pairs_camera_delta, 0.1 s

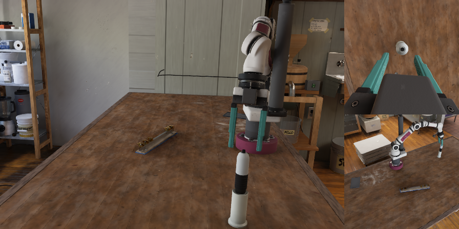R 180 74 781, -11 99 0, -95 -11 30, 56. Camera 470, 2 -97 -25

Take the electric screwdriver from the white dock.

position x=-4 y=+27 z=+0 rotation rx=-0.1 ry=+0.1 rz=+0.0
